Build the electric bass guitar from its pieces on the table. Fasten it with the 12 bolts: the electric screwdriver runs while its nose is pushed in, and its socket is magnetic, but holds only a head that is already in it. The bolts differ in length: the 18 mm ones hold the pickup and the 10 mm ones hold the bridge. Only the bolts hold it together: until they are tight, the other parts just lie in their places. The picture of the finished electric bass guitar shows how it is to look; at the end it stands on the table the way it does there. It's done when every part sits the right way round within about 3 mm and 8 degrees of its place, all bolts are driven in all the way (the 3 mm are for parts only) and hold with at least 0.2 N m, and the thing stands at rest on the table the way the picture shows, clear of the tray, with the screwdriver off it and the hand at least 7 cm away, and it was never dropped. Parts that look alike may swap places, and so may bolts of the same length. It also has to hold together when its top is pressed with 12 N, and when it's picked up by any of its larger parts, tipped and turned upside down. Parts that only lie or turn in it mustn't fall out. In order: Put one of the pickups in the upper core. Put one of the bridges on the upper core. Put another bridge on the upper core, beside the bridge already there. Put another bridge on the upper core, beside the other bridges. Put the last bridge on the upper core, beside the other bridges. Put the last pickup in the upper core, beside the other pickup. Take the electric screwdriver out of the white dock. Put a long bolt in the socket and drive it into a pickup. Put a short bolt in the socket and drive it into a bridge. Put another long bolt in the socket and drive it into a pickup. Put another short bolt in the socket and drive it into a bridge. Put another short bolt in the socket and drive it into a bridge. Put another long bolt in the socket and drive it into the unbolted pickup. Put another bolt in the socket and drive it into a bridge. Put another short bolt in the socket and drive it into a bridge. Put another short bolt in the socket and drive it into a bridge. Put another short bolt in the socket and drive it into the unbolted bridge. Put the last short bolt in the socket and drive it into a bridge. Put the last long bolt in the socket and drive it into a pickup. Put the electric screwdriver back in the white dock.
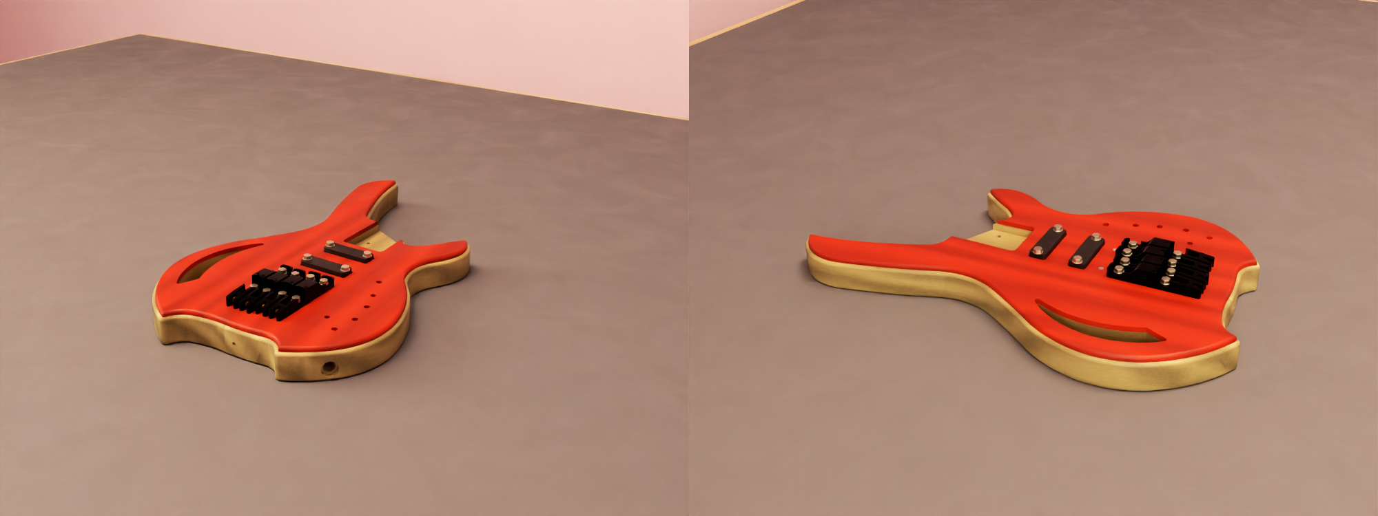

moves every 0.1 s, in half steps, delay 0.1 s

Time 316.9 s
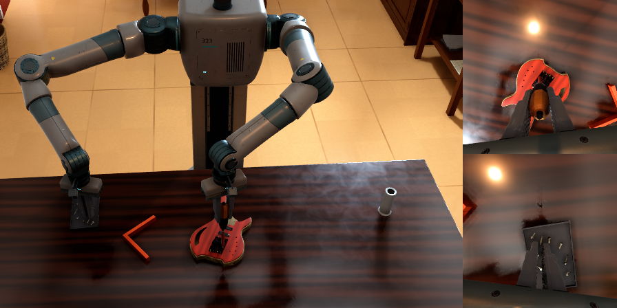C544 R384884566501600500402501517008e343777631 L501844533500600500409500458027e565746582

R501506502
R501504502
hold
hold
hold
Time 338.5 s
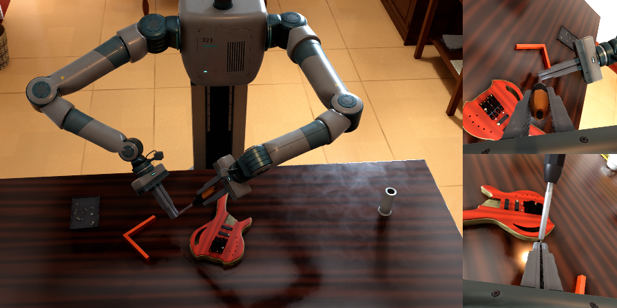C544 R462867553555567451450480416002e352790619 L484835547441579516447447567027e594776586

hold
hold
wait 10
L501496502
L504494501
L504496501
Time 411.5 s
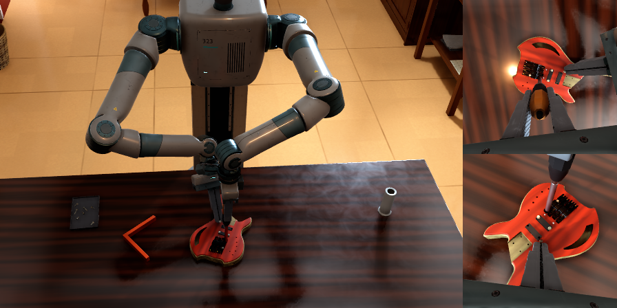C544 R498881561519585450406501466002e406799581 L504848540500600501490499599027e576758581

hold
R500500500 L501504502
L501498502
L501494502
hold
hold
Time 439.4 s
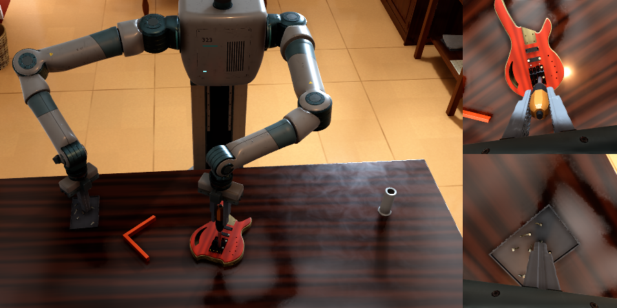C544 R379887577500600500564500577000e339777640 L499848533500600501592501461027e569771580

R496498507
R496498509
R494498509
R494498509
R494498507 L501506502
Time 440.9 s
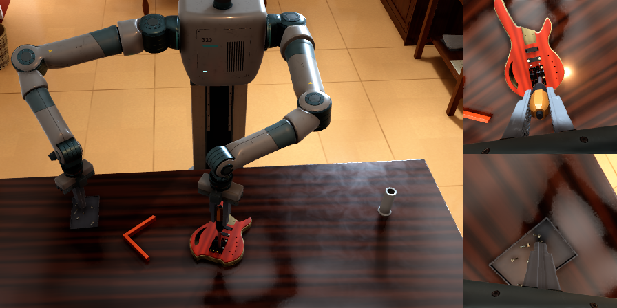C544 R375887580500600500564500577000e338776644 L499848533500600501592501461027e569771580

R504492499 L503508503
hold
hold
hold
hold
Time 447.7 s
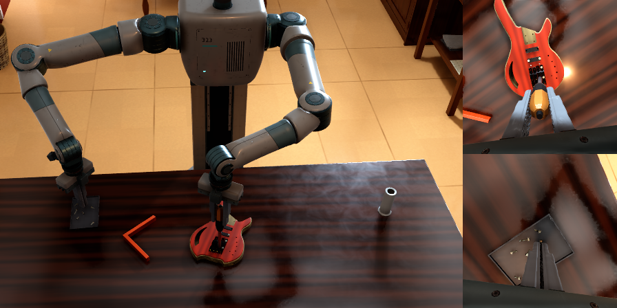C544 R378883579503600502551497586002e338776644 L499848533500600501592501461027e569771580

R542478490502452490500
R544482488501452488500
R546484489501452488500
R548486489501454488500e513498466
R548488489499452487500
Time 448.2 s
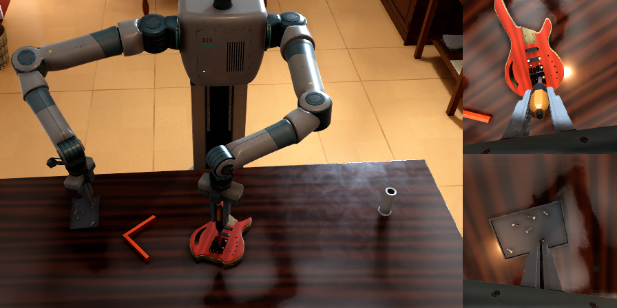C544 R387879577510599505519493598002e339776639 L499848533500600501592501461027e569771580

R548490489499452487500
R548492491499452487500
R549492492497454487500
R548494489497454487500
R550496488495454486500
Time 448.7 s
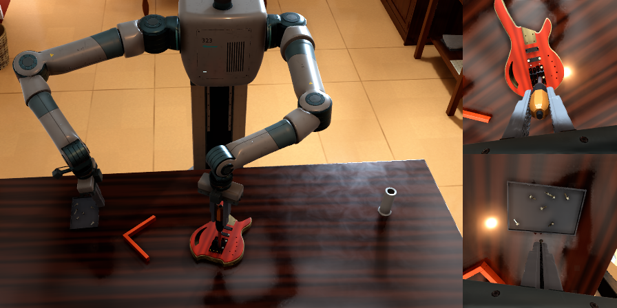C544 R397877574516598509483494598002e342776633 L499848533500600501592501461027e569771580

R550496488495454486500
R552496490495454486500
R550494490494454484500
R548494489494454484500
R548494489494454484500
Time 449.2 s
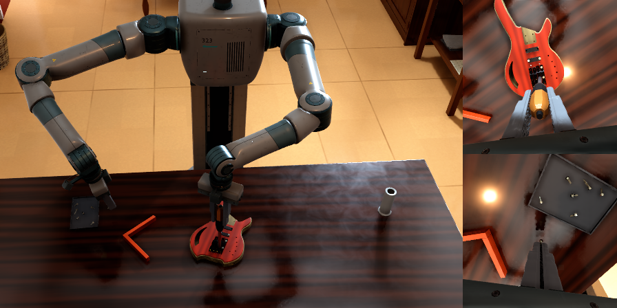C544 R407877572523597512451500587002e345778626 L499848533500600501592501461027e569771580

R550496490494454484500
R550496490492454484500
R549496492492454484500e523508467
R548496491490454483500
R548496491490456483500
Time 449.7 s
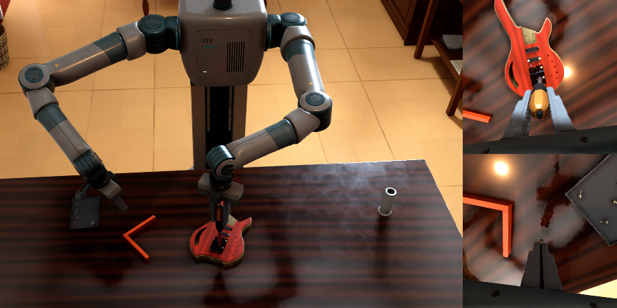C544 R417876569529594517426512566002e349780620 L499848533500600501592501461027e569771580

R546498489490456483500
R548498489490456481500
R548496491488456481500
R549496492488456481500
R548494489486458482500
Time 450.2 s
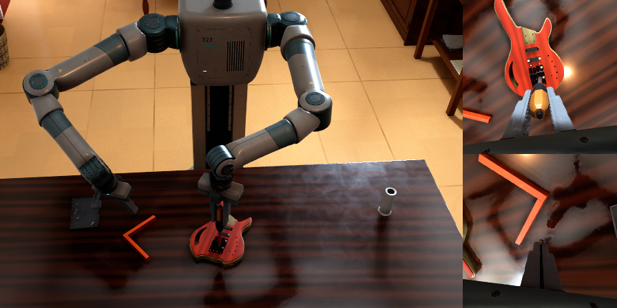C544 R427876567536591520411526538002e354783615 L499848533500600501592501461027e569770580

R550496490486458480500
R548496489486458480500
R548494489484458480500
R548494489484458480500
R548496489484458480500
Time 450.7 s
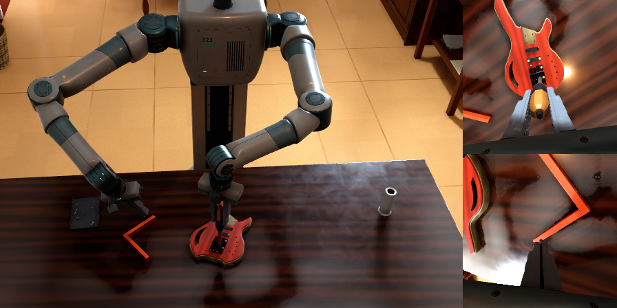C544 R437876564542588523409541506002e358787610 L499848533500600501592501461027e569770580

R550496488484458480500e531516468
R550496490484458480500
R548496489483460479500
R548494489483460479500
R548496489481460477500
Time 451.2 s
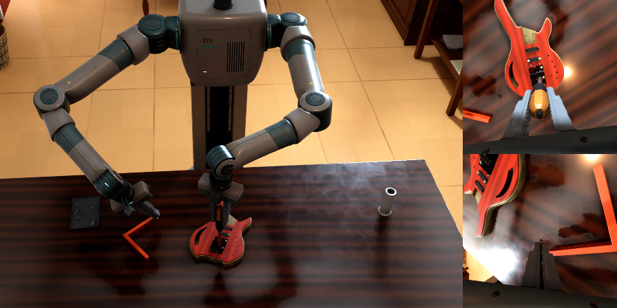C544 R446875562547584527420553474002e364791605 L499848533500600501592501461027e569771580

R548496489481460477500
R548496491481462477500
R548494489481462477500
R550494490479462476500
R550496490479462476500
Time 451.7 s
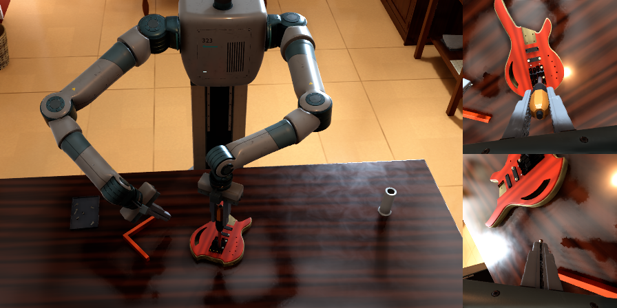C544 R456875559552580530441560446002e370796601 L499848533500600501592501461027e569771580

R549496492479462476500
R548494489479464476500
R548494489477464476500
R546494489477464476500
R546494489475466475500
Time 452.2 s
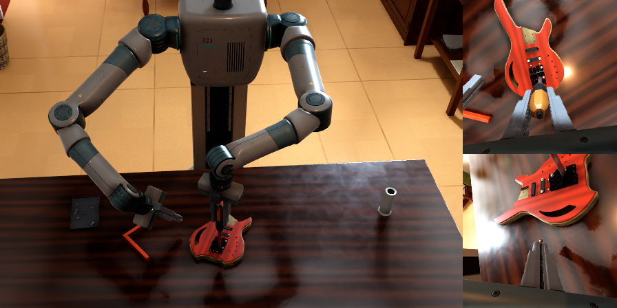C544 R466874556557575533469557424002e376801598 L499848533500600501592501461027e569771580

R546496491477466476500
R548496489475466475500
R548496489475466475500
R548496489476466473500
R548498491476468473500
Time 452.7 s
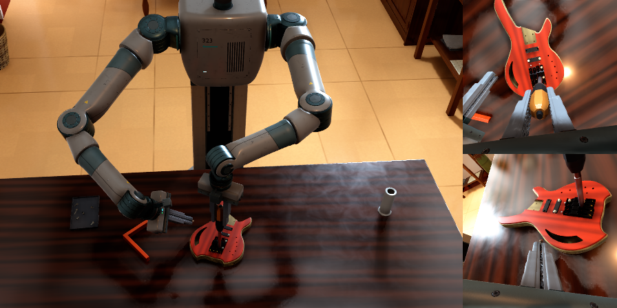C544 R475874554562570536500546411002e383806595 L499848533500600501592501461027e569771580

R548498491474468473500
R548498491473468475500
R548500491474468473500
R546502491474470473500
R546506491472470472500
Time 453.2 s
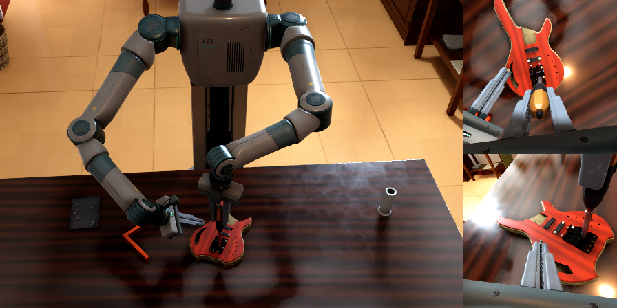C544 R485874552566564539529526408002e392812592 L499848533500600501592501461027e569771580

R542508488471472474500
R535516492475474477500
R528520497478480480500
R516522500487488486500
R508520502
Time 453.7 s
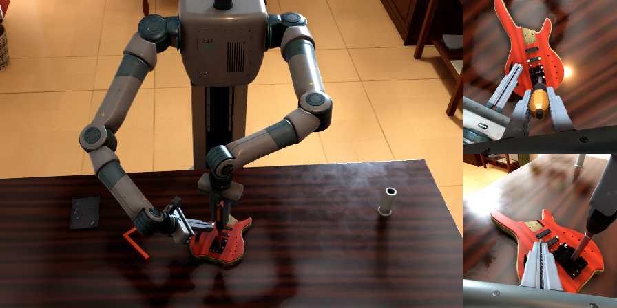C544 R492877549569559541549503413002e400817591 L499848533500600501592501461027e569771580

R502516500
R501512502
R502508500
hold
hold
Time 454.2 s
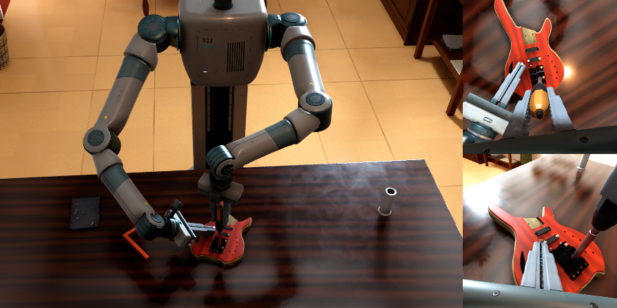C544 R493880549570558541550500413002e401818592 L499848533500600501592501461027e569771580

R501500502
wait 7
L501482502500498502500
L501462502501496502500
L499450504504488509500
L496454507506478516500
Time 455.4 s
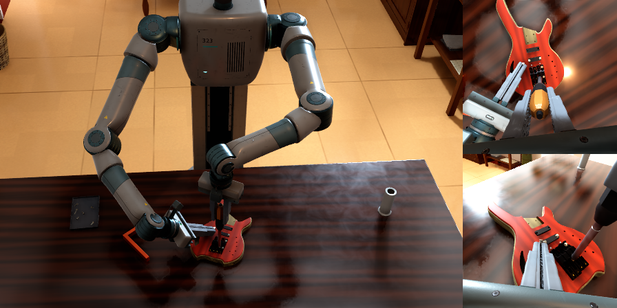C544 R493880549570558541550500413002e401818592 L499844533498600502593502463027e570769580

R495488503501500502500 L493464511509468523500
R485470502505502503500 L493468513510464525500
R465454501513506507500e477468492 L490470516512462528500
R441446506520510511500 L489470520514462526500
R419450511527514515500 L486472523516462527500
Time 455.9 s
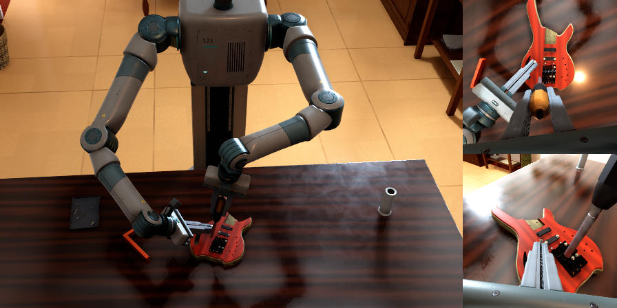C544 R488875549569559542547507412002e397814591 L497837536480598506597521488027e579770582

R406454514533516516500 L486474523518462525500
R403462517535518517500 L485476525518464525500
R404466519533516516500 L484478525520464526500
R417472519527514515500 L483480527521464524500
R430478516523510514500 L483480527523466524500
